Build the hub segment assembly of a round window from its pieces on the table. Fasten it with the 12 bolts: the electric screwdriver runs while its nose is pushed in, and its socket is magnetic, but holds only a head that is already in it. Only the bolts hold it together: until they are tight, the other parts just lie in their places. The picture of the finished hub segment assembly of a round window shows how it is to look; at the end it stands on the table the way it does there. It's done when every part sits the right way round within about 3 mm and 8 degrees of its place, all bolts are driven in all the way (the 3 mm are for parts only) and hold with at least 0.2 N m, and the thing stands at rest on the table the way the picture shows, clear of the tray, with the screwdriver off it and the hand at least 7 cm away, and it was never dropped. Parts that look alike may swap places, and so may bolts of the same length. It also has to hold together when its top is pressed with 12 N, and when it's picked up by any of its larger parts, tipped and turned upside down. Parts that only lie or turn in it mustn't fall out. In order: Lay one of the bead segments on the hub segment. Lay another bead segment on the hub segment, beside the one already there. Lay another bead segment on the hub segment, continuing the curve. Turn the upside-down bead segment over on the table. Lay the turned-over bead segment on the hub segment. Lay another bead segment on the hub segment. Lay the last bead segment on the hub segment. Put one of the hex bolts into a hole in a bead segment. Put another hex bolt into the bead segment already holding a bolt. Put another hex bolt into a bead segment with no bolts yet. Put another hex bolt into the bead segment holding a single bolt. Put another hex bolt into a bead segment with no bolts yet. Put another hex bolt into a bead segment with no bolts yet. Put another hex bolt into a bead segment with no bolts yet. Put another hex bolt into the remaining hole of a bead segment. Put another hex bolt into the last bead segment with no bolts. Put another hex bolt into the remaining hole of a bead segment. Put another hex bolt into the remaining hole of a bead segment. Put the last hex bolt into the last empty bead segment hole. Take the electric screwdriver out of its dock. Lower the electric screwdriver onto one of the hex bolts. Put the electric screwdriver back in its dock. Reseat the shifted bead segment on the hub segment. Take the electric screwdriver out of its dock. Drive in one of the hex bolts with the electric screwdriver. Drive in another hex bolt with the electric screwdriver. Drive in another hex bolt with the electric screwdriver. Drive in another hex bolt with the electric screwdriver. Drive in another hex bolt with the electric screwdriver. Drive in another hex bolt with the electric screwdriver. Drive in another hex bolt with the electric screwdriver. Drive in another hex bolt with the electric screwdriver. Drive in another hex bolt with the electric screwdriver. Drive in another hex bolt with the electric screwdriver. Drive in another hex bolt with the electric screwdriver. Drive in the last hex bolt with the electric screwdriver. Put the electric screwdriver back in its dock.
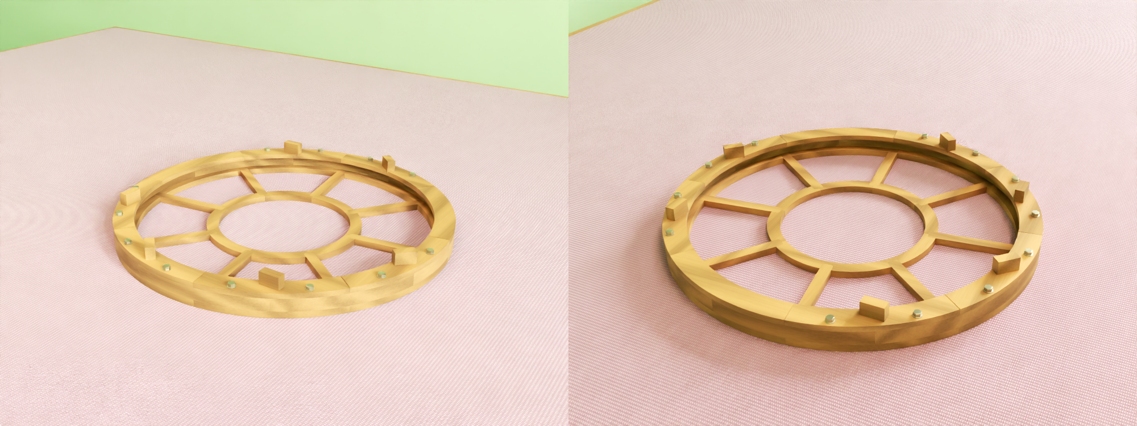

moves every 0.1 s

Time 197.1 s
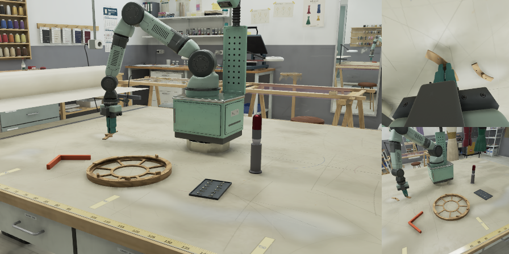C512 R407601684499600501417499555007e439468686

R500488449500498499500
R500491447499497499500
R501494447499497500500
R502495447500498500500
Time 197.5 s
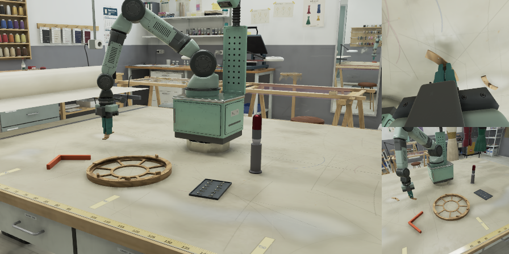C512 R407598662500600500415500552007e440465671

R501495447500498500500
R499496448500498500500
R499498448500497500500
R500500447500497500500
